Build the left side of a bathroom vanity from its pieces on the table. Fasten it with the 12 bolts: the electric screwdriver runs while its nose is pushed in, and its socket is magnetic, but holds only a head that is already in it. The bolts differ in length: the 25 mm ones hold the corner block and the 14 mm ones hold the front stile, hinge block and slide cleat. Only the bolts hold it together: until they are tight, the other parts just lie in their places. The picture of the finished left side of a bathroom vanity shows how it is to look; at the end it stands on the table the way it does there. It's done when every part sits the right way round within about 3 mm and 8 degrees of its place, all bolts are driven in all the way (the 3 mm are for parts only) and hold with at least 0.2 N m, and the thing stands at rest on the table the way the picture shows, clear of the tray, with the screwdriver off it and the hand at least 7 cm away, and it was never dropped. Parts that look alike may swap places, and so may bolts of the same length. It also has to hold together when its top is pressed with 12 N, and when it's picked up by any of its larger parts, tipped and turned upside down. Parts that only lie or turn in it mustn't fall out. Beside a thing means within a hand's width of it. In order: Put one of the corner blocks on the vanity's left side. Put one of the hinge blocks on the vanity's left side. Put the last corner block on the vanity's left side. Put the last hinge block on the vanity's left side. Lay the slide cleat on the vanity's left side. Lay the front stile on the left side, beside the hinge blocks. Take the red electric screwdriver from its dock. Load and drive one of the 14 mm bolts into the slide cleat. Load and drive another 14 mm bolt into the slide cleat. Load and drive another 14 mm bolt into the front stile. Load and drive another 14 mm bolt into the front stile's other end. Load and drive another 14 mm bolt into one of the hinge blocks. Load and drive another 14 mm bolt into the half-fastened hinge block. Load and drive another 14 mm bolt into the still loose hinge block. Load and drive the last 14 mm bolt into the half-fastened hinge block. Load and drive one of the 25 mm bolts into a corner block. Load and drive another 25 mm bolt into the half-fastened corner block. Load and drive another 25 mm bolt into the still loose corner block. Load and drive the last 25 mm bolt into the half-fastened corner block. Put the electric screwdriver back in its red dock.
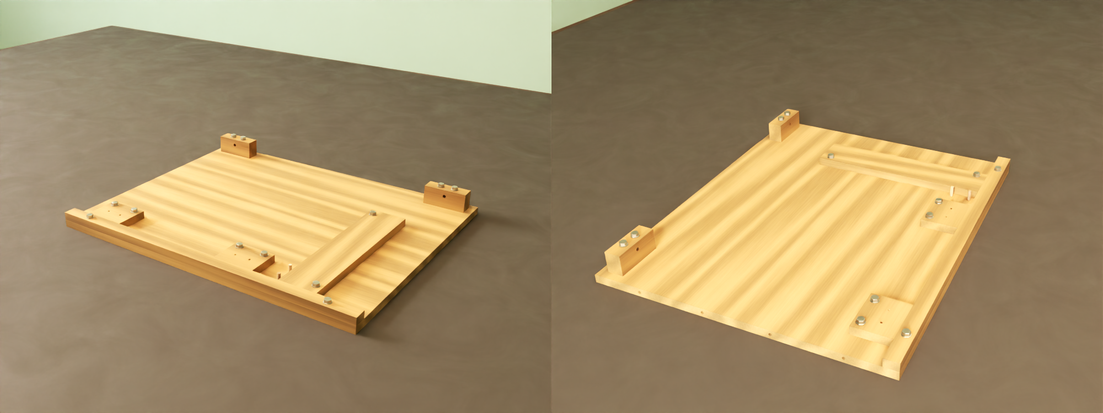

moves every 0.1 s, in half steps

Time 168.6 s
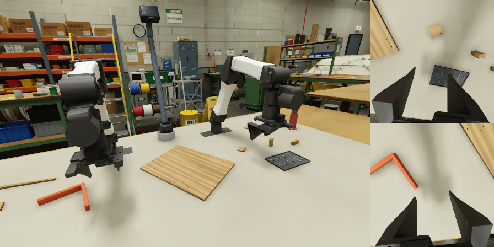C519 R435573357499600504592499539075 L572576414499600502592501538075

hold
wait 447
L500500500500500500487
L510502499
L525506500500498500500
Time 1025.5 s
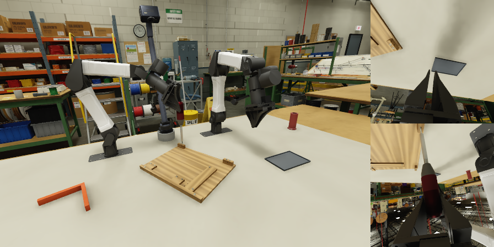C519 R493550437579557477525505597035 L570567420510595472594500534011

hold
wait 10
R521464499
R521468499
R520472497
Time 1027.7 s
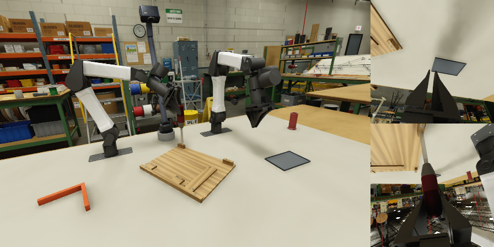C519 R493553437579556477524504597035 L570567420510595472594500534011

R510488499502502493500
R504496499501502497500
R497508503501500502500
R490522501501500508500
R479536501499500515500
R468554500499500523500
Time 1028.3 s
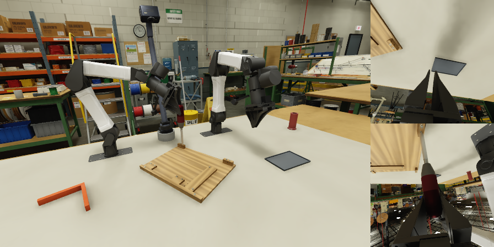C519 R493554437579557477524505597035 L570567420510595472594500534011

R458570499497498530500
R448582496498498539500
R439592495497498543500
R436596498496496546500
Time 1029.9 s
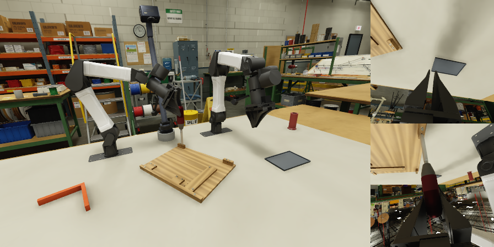C519 R492555437579557477525505597035 L570567420510595472594500534011

R430600500
hold
R429602501
R429604501
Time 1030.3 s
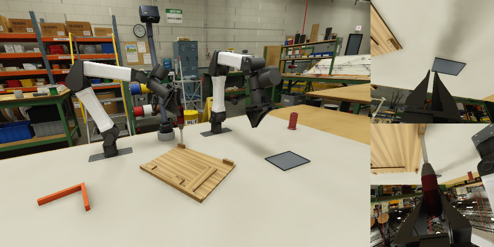C519 R492555437579557477525505597035 L570567420510595472594500534011

R427606497496496552500
hold
R426606499
R426608499
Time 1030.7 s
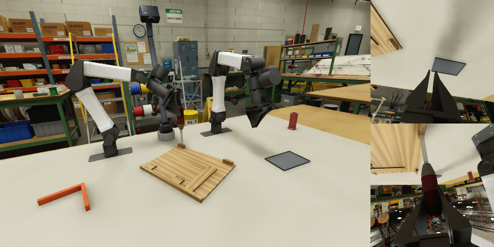C519 R492556437579557477525505597035 L570567420510595472594500534011

hold
R423610498497496554500
hold
R422610501497494554500
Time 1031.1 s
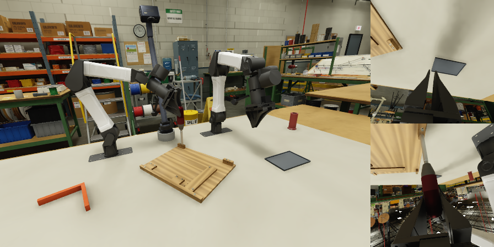C519 R492556437578558477525505597035 L570567420510595472594500534011

R422612499
R420614499496494556500
R418614500
R417616496
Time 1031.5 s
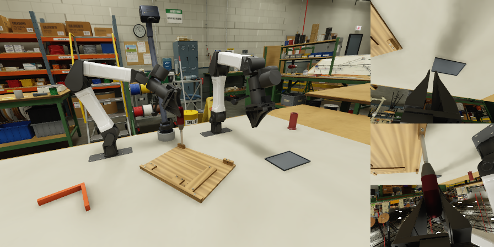C519 R492556437578557477525505597035 L570567420510595472594500534011

R417618496496494558500
R415620499
R416620501497494560500
R413622499
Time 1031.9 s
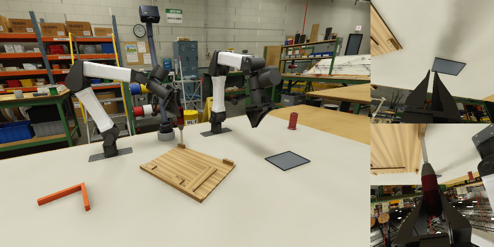C519 R492556437578558477525505597035 L570567420510595472594500534011

R413622498
R411624500496494563500
hold
R410624496
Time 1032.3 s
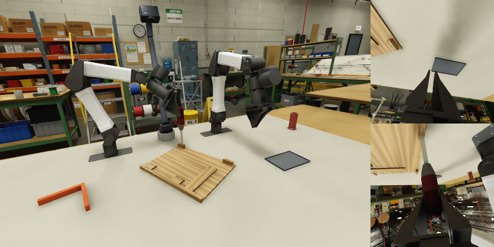C519 R492557437578558477525505597035 L570567420510595472594500534011

hold
hold
hold
hold
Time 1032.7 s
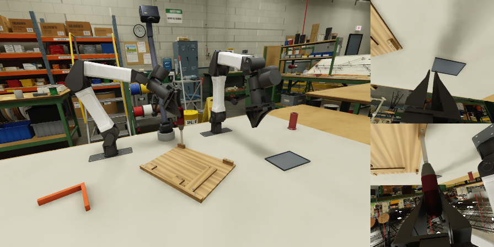C519 R492557437578558477525505597035 L570567420510595472594500534011

hold
hold
hold
hold
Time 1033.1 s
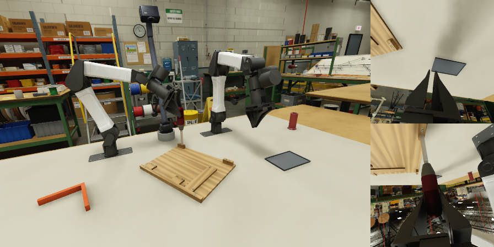C519 R492557437578558477525505597035 L570567420510595472594500534011

hold
hold
hold
hold
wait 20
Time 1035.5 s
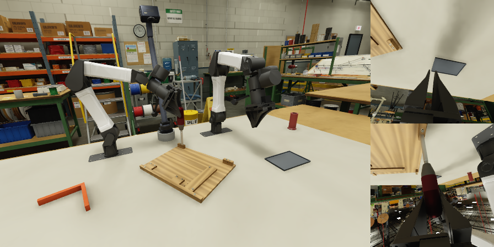C519 R492557437578558477525505597035 L570567420510595472594500534011

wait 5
R430596500498496551500
R461556504499496534500
R479530507499496522500
R491518505500498513500
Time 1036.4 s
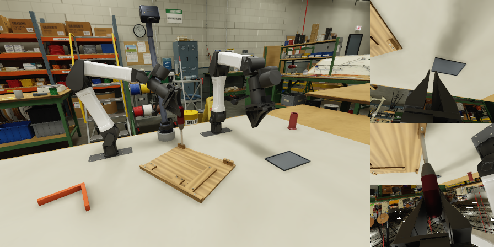C519 R493555437578558477525505597035 L570567420510595472594500534011

R500502500502500506500
R509488495504500499500
R512480492509500495500
R514474485513500494500
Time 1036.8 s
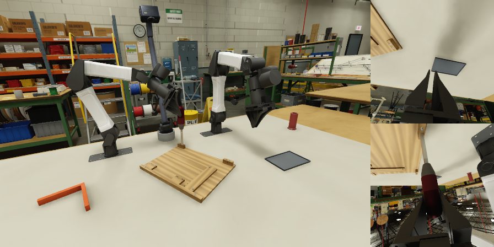C519 R493555436578558478525503597035 L570567420510595472594500534011

R516476478519500494500
R518480471523500494500
R518482465529500492500
R518484460532500494500
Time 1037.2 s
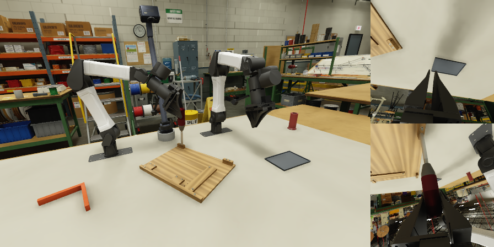C519 R494556431577563487525490596035 L570567420510595472594500534011

R520486458534500493500
R519488456534500495500
R519490456534502493500
R519490456534500493500
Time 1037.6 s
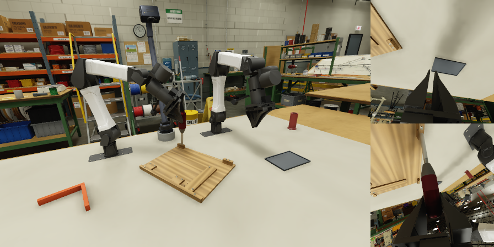C519 R495558424575566502525469592035 L570567420510595472594500534011

R518490458531500492500
R519488462530500490500
R520482472526498489500
R523476480521498487500
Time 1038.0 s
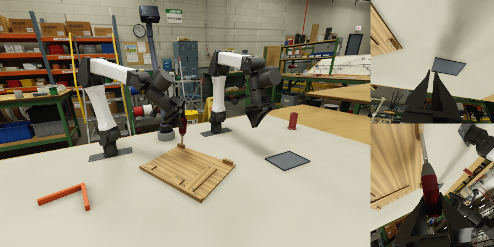C519 R496561417573566515527452583035 L570567420510595472594500534011

R523470486518496485500
R521468489516496486500
R523468492516496486500
R521470493515498487500
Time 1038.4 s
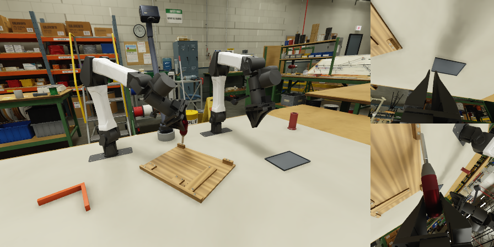C519 R497562415573565521527444578035 L570567420510595472594500534011

R518472496512498485500
hold
hold
hold
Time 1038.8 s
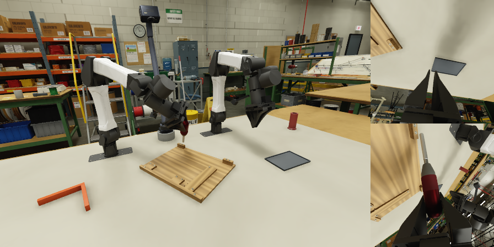C519 R497562414574563525526439575035 L570567420510595472594500534011

hold
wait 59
L503500501500498500540
R516466503502496487500 L499496503500502500540
R520458504501496485500 L495490504499510503530
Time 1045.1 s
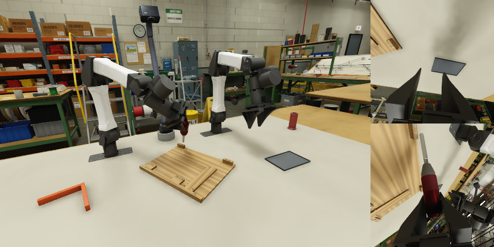C519 R497562414574562525526439575035 L570567420509595472594501534057

R534446499497494478500 L488482508496520506500
R552434493493490466500 L478474509492532507500
R575428492489484453500 L470468512489544510500
R592426492485478442500 L463466516485552511500
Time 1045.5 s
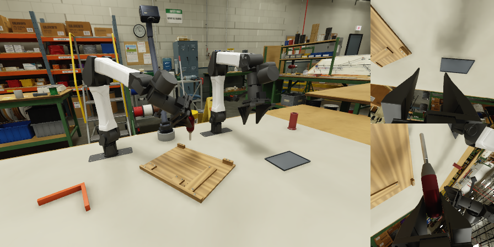C519 R506556412581552526513440579035 L566563422497594466599507511057

R595426496481474437500 L460464518483554512500
R589428502478472434500 L457462516480554511500
R580426507475470432500 L457462516480556511500
R573424511473470433500 L457460516476556510500
